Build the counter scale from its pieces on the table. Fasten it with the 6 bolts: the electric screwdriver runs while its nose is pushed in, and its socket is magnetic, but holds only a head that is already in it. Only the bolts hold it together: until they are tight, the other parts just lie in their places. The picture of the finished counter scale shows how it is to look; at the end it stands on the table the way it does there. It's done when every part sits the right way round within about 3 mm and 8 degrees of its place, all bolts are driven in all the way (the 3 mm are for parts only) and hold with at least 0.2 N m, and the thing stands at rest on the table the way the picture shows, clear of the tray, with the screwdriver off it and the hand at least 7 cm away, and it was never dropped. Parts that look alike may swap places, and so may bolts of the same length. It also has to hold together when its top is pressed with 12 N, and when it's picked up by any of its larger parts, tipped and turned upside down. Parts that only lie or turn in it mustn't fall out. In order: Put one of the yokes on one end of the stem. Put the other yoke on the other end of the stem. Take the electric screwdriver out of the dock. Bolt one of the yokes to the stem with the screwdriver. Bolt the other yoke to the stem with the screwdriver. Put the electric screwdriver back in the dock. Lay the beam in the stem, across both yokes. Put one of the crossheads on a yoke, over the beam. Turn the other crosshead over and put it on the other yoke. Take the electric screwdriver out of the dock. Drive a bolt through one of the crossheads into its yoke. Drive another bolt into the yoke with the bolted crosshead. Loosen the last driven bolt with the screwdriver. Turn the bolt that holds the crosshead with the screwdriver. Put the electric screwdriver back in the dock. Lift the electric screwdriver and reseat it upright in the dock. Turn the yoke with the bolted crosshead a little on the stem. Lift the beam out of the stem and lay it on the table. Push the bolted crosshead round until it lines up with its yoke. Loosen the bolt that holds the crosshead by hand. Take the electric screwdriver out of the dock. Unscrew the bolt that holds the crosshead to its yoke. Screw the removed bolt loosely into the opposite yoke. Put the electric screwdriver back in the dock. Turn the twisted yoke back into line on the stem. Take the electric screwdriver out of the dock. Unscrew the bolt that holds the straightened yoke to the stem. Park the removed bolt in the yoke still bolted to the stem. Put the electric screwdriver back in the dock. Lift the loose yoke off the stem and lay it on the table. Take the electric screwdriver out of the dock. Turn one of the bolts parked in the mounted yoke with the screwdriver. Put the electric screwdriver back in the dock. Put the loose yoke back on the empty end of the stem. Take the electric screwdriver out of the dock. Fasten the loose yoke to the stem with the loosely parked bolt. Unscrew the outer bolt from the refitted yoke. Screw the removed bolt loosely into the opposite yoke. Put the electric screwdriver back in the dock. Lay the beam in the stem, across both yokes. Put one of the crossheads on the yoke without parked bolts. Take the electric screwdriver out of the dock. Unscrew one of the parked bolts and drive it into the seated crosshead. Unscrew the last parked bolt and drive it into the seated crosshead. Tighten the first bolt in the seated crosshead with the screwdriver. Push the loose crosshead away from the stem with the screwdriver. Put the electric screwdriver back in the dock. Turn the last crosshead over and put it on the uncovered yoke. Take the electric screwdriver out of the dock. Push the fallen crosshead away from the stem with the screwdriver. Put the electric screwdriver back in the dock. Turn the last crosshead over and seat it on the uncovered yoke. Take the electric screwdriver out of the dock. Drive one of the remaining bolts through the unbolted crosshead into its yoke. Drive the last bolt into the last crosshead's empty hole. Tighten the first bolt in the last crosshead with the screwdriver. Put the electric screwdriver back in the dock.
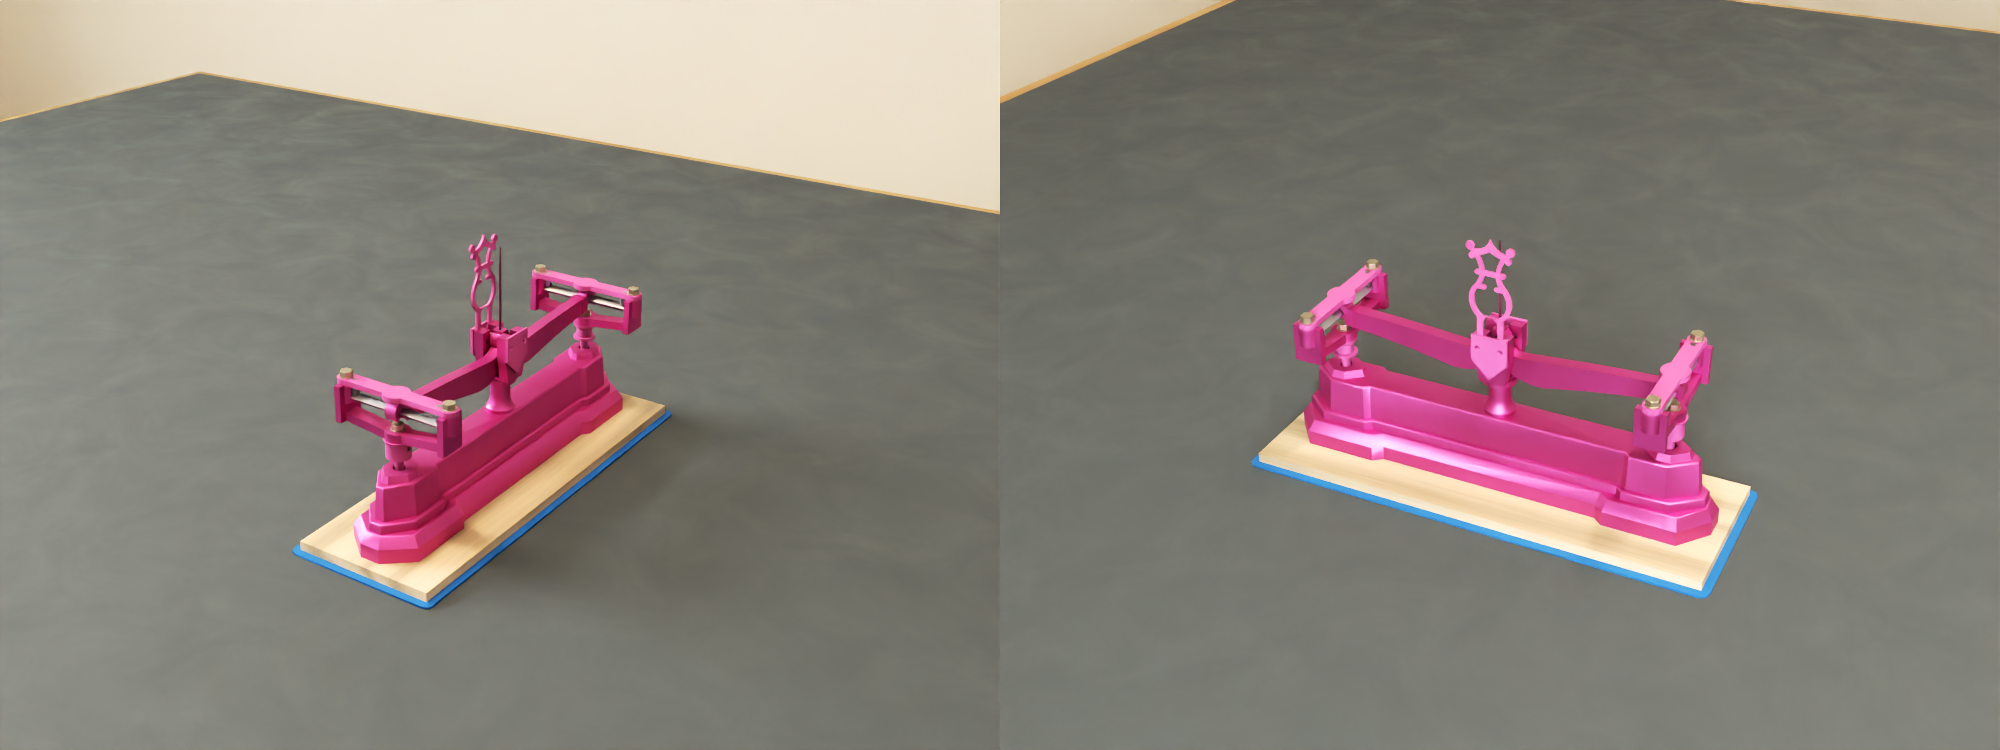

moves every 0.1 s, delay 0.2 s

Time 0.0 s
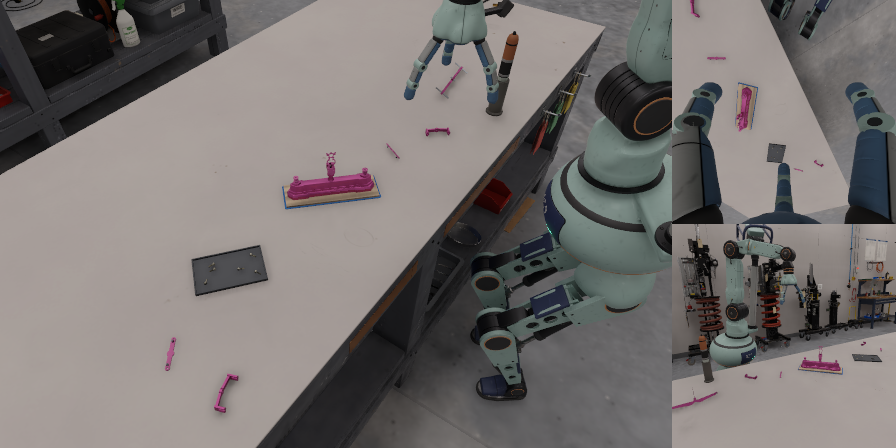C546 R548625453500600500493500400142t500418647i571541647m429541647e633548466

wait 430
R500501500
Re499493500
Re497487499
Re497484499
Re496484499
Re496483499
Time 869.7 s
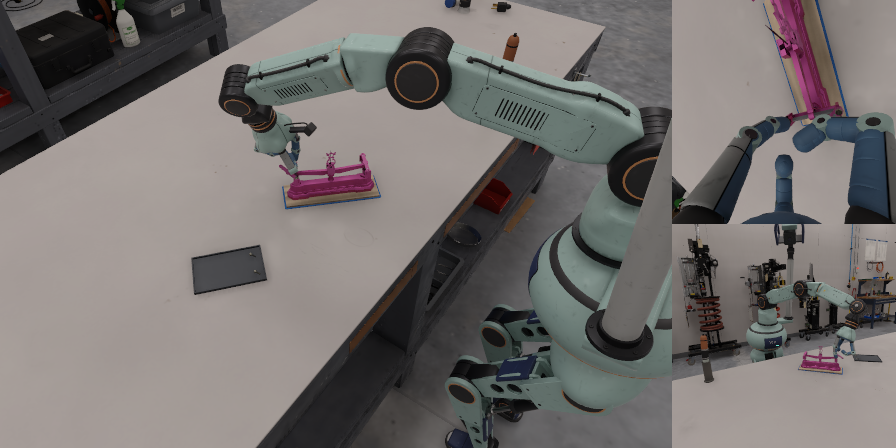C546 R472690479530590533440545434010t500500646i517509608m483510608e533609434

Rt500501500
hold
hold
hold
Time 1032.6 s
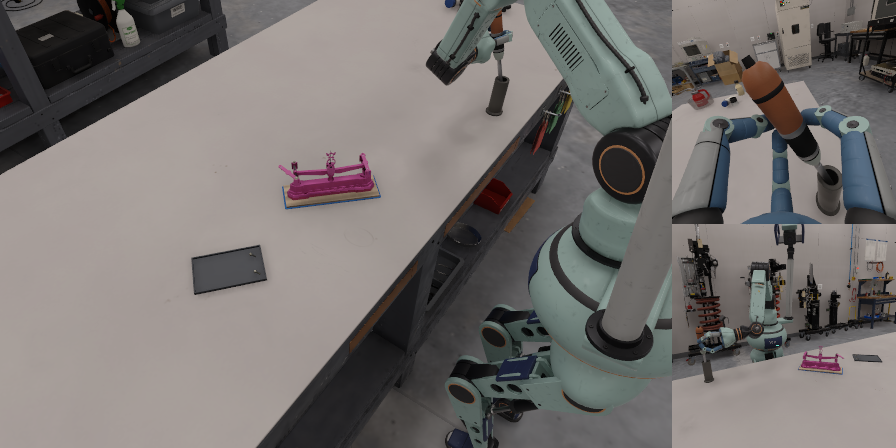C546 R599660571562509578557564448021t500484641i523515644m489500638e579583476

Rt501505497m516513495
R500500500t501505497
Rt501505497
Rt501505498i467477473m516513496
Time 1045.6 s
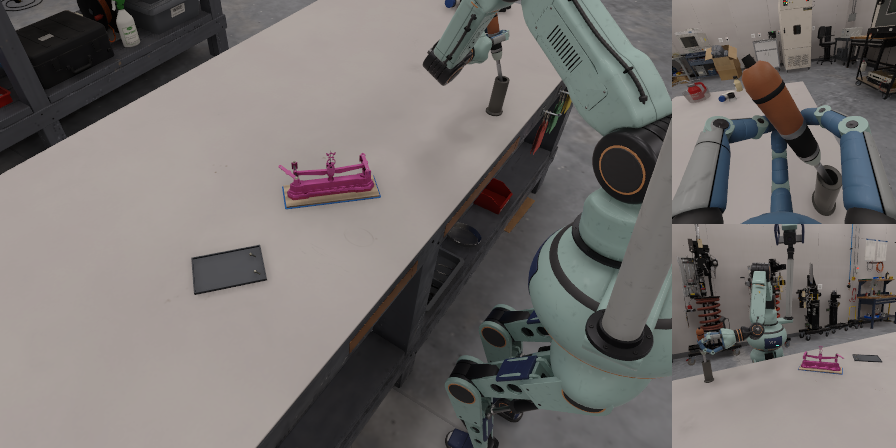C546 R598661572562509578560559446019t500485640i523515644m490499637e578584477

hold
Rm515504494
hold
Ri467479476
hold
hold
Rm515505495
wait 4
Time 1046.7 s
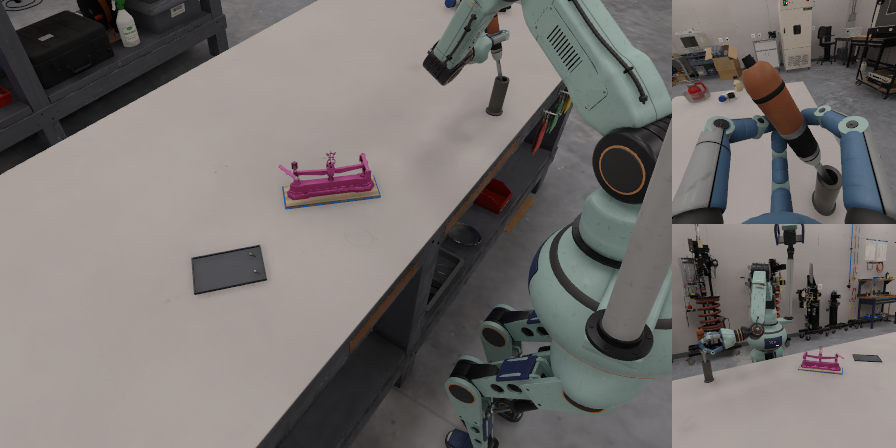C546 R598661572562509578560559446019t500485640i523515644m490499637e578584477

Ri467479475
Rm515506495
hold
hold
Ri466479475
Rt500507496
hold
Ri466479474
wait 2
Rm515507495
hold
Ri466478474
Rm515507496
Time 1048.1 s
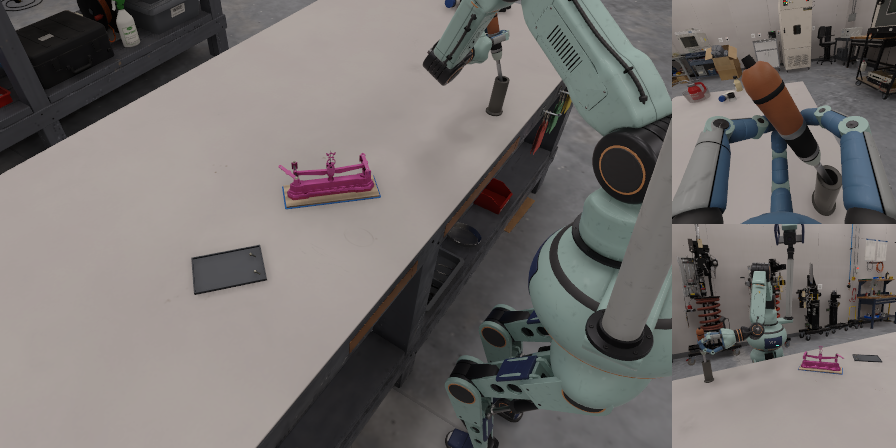C546 R598661572562509578560559446019t500485640i523515644m490499637e578584477

hold
Rt500507497
Ri466478473
hold
Rm516507495
Rt500507496
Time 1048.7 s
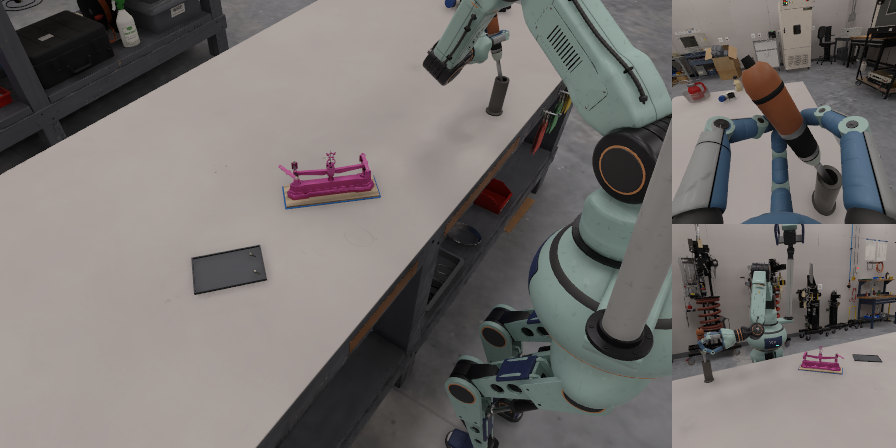C546 R598661572562509578560559446019t500485641i523515644m490499638e578584477

hold
Rm516508495
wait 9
Rm516509495
hold
hold
hold
hold
hold
hold
Rt500506497
Rm516509496
hold
hold
hold
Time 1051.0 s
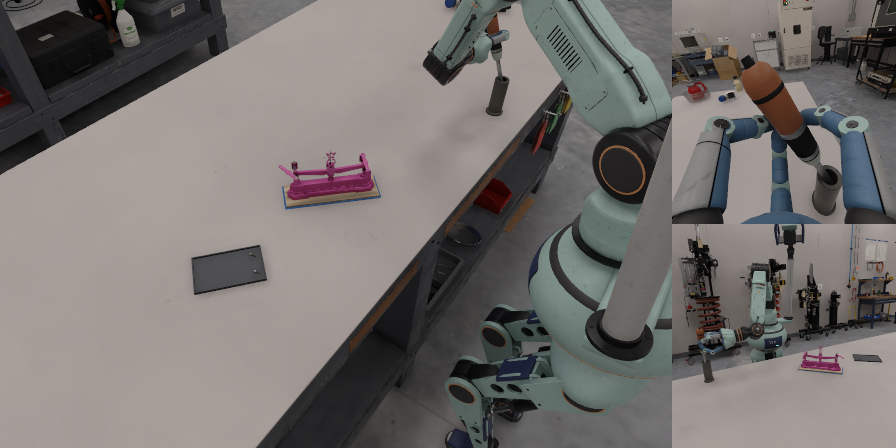C546 R598661572562509578560559446019t500485641i523515644m490499638e578584477

Rm516510495
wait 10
Rm516511496
hold
Rt500506497
hold
hold
hold
Ri466478472
hold
Ri466478473m517511495
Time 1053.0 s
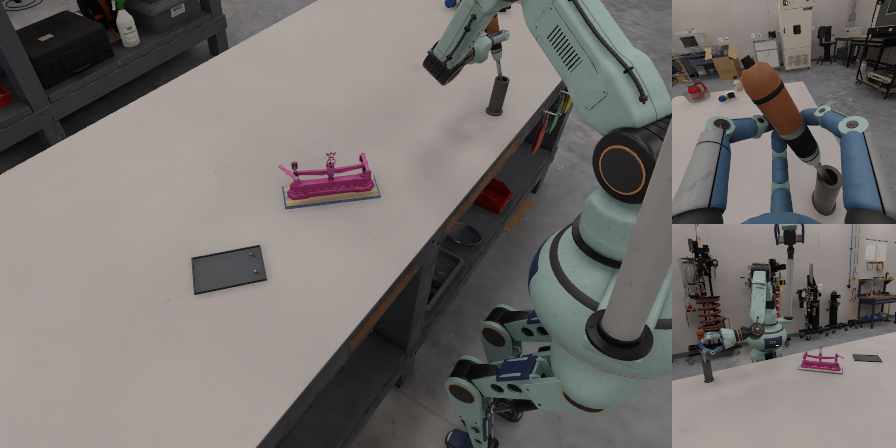C546 R598661572562509578560559446019t500485641i523515644m490499638e578584477

Ri467479474
hold
hold
Ri466478473
Rt500505497
Ri467478474
hold
Ri466478473m517512495
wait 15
R499499501500500499500
Rm517513495
R499500500
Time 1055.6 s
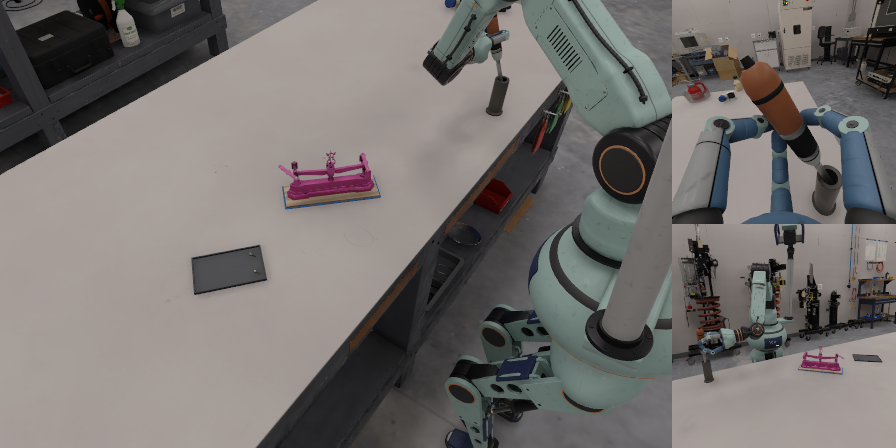C546 R598661572562509578560559446019t500485641i523515644m490499638e578584477

R499500500499500499500
R499500501i467478474m517513496
R498499501i467478473
R498499501500500499500i466478473
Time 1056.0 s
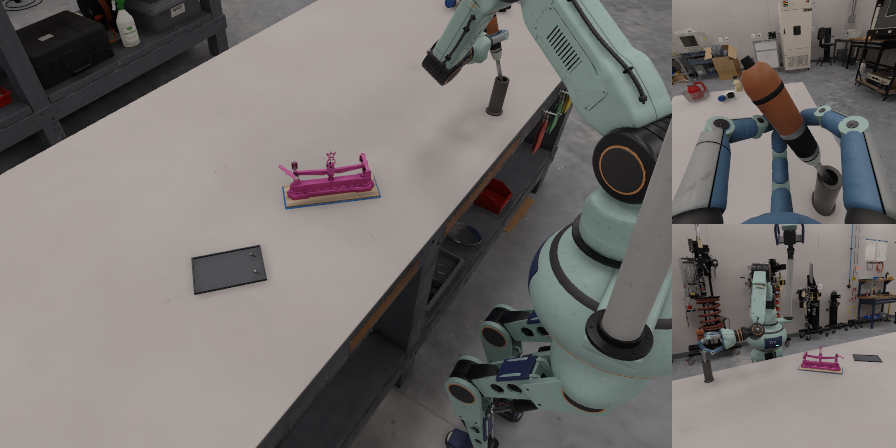C546 R598661572562509578561557445019t500485641i523515644m489500638e578585477

R498499501
R498500501499500499500i467478473
R499500501499500499500i467479474
R499500501t500504498
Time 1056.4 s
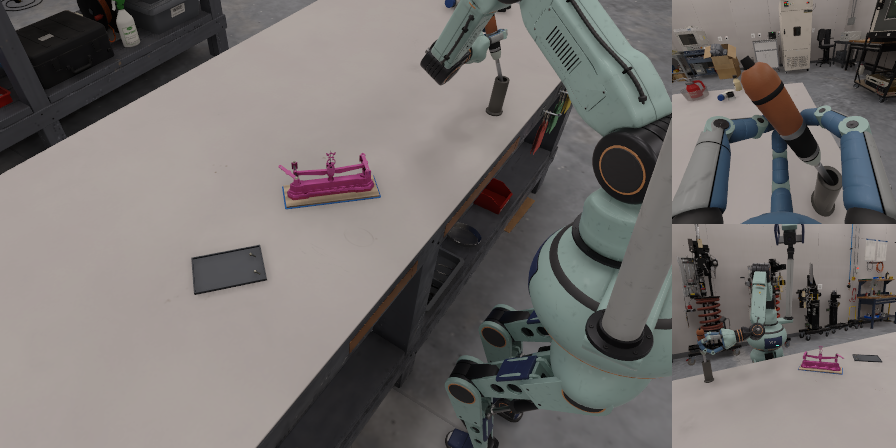C546 R597661573562508578562556445020t500485641i523515644m489500638e578585477

R499500501500500499500i466478473m518513495
hold
hold
hold
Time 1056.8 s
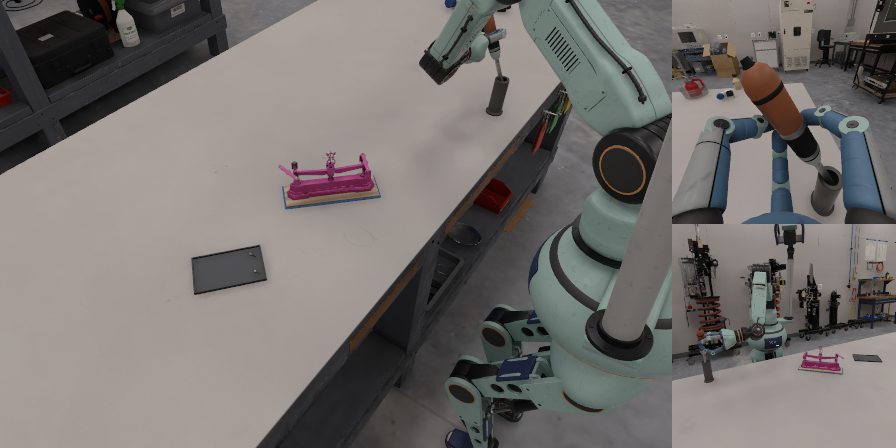C546 R596661573562508578562554444020t500485641i523515644m489500638e577586477

hold
hold
hold
hold
hold
hold
hold
hold
hold
hold
hold
hold
hold
hold
hold
hold
hold
hold
hold
hold
hold
hold
hold
hold
hold
Ri466479473
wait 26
Rm518512494
hold
hold
hold
hold
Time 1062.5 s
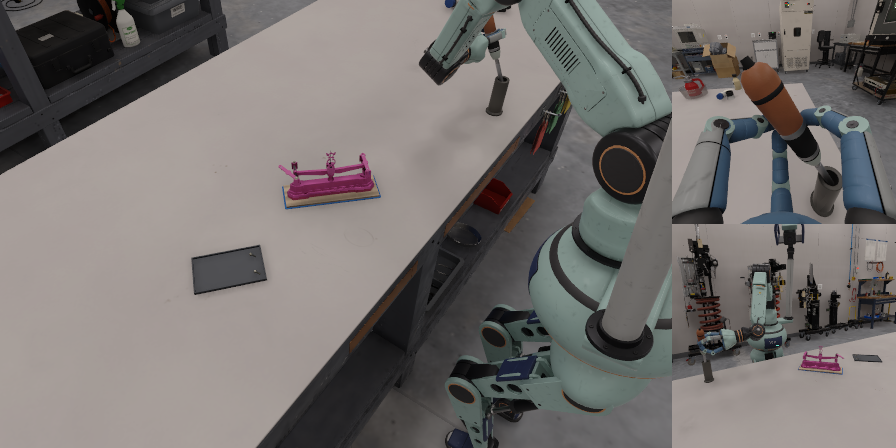C546 R596661573562508578563554444020t500485641i523515644m489500638e577586477

hold
hold
hold
Rm518513495
hold
hold
hold
Rt500503499
hold
hold
Rt500504498
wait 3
R500500500
hold
hold
R500500500
hold
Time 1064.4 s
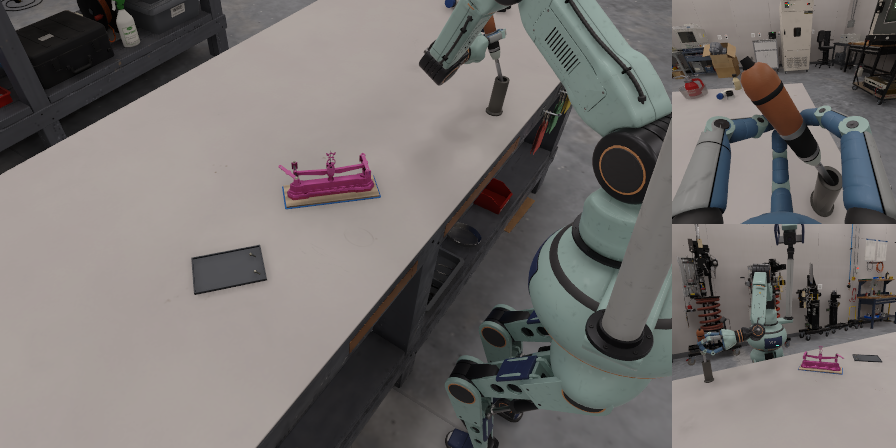C546 R596661573562508578563554444020t500485641i523515644m489500638e577586477

hold
R500500501
hold
R500500500m518512494
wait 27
Rm518513495
hold
hold
hold
hold
hold
hold
hold
hold
hold
hold
hold
hold
Rm518512495
hold
hold
hold
hold
hold
hold
hold
hold
hold
hold
hold
hold
hold
hold
hold
hold
hold
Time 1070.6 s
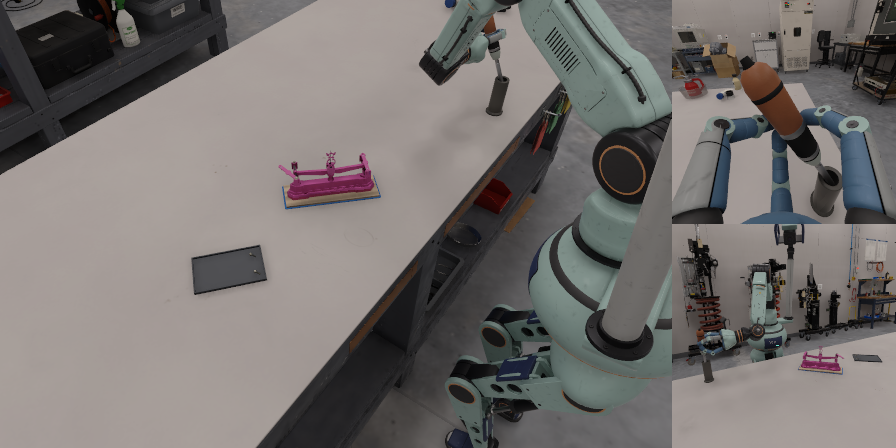C546 R596661573562508578563554444020t500484641i523515644m489500638e577586477

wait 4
Ri466480473
hold
Rt500501499i468481477m515513497
Rt501500500i470483479m512514498
Rt500499500i472484481m511514499
Rt500499500i473484482m510514499
Rt500498500i474485483m509514499
Ri475485484m509514500
R500501500t500505497i480486490m507502497
Rt500505497
Rm507503498
Rt500504498
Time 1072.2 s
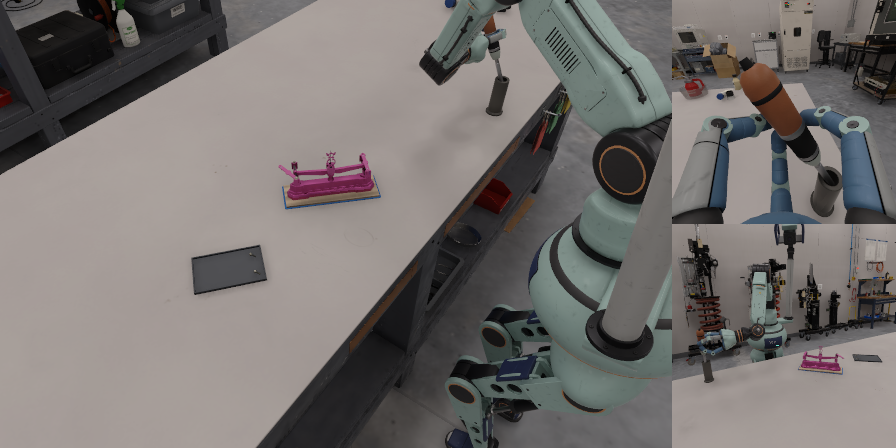C546 R597661573562508578563554444022t500482641i523515644m488499638e577586477

Ri480487490m506505499
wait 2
Rt500510497i475484488m512502498
hold
Ri474484487
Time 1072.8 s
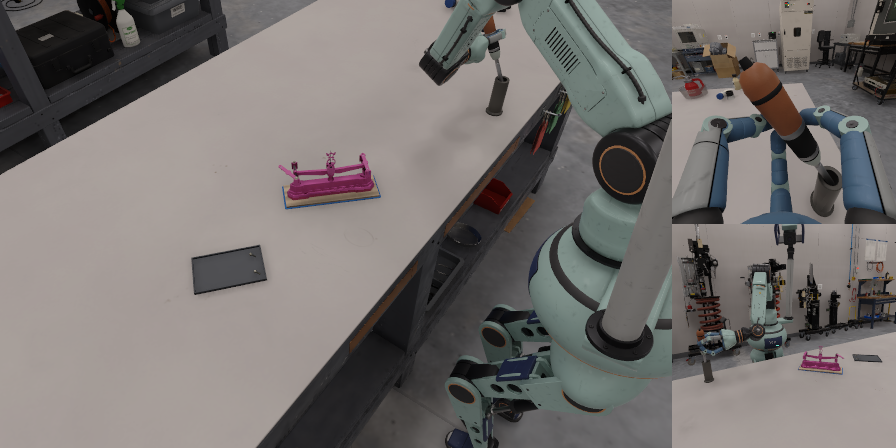C546 R596662573562508578563554444021t500483641i523515644m489499638e577586477

Rt500508497i476485488m509503498
R501500500t500506498i478486489m507505499
Rt500504498i480487490m506506500
Rt500504498i481488491m505506500
Rt500504498m505506500
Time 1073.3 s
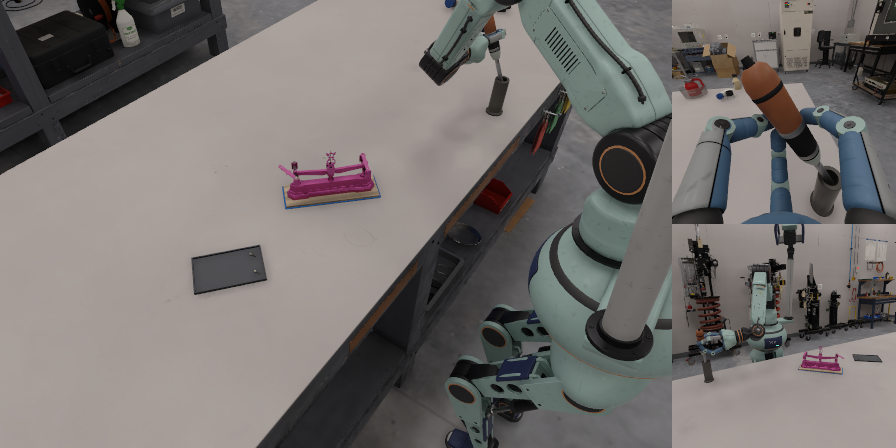C546 R597662573562508578563554444021t500483643i523515646m489499639e577586477

Rt500503498i482489491m504507500
Rt500503499i482489492m504507501
Ri483489492
Rm504507501
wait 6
Rt500503499
R500500500t500502499i484490493m502508502
R500499500t500501500i486491494m501509503
Rt500499500i487491494m500510503
Ri488491495
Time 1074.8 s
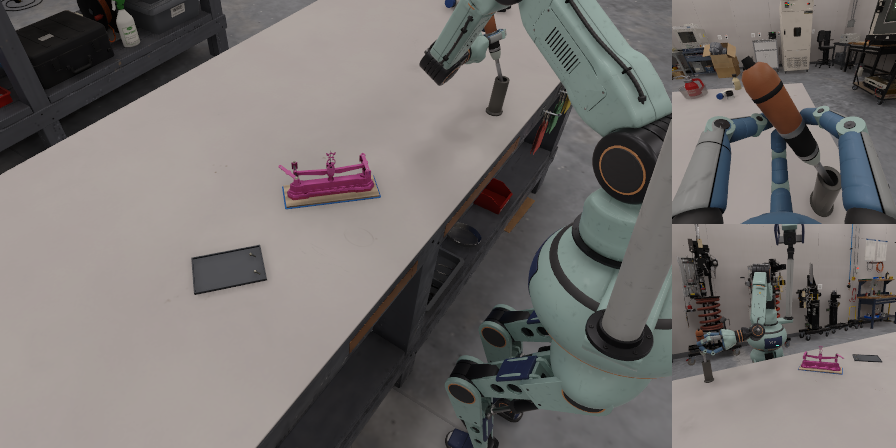C546 R597661573562508578563554444023t500482643i523516646m487500640e578586477

Rt500499500i489492495m502506501
Rt500499500
Ri490493496m502504500
Ri491493496
Rt500499501
Ri491494497m502503500
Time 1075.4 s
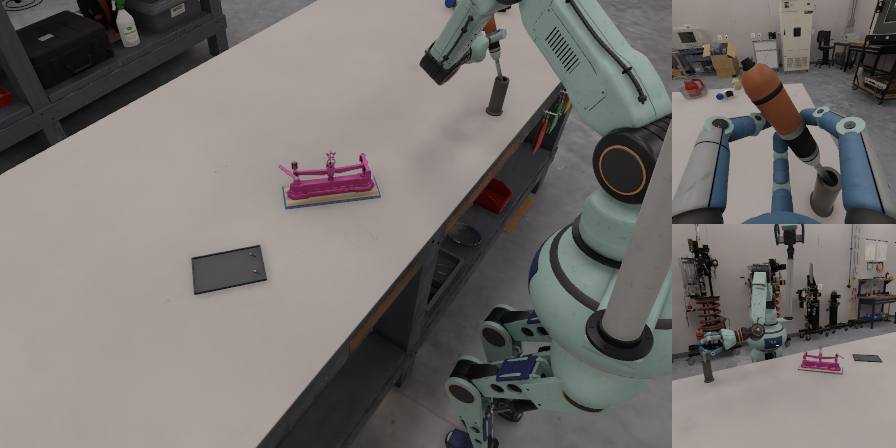C546 R597661573562508578563554444026t500480644i522516646m485503642e578586477

hold
Rm501503500
Ri492495497
Rm501502500
hold
Ri493495497
Ri494495498
R499500500t500499500i495496498m500502500
Ri496497499m500502501
Rt500498501i497498499m499502501
Rm499503501
Rt500501500i494493498m501506502
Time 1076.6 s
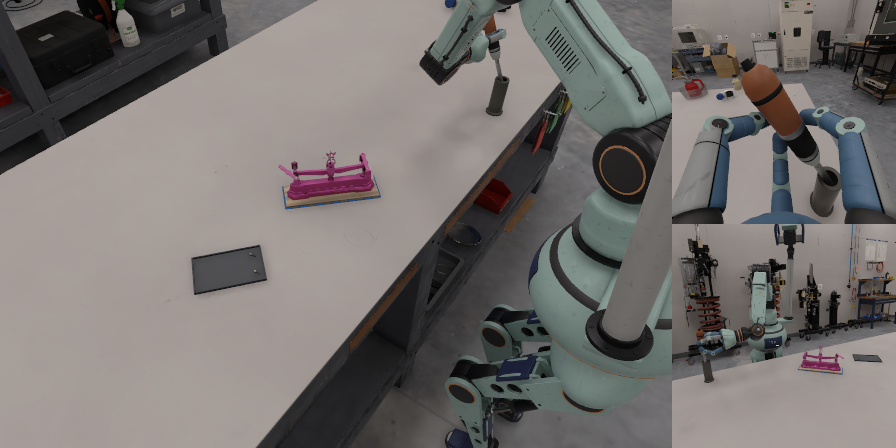C546 R597661573562508578563554444029t500478645i522516646m483504643e578586477

hold
Rm501504501
hold
hold
Rm501502500
hold
Ri494495498
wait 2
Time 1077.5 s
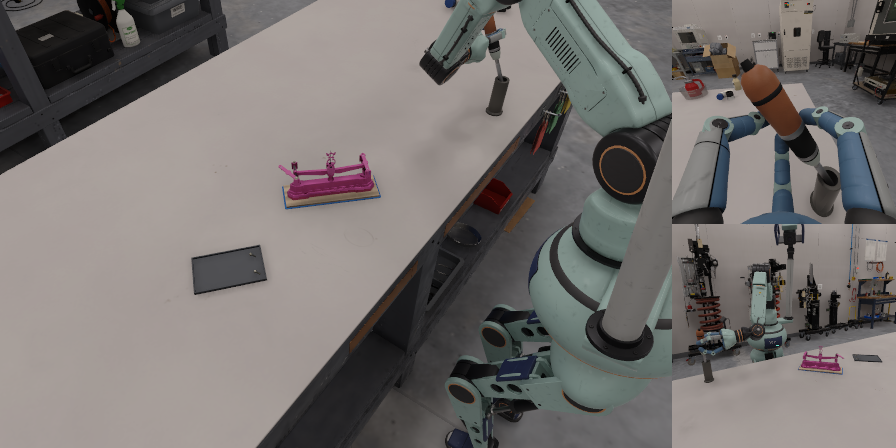C546 R597661573562508578563555444029t500478645i522515647m483507644e578586477

hold
hold
R500500500t500500501i495495498
Rm500503500
Rt500499501i496496499m499503501
R500500500t500499500
Ri497495499m499504501
R500500500
Ri497496499
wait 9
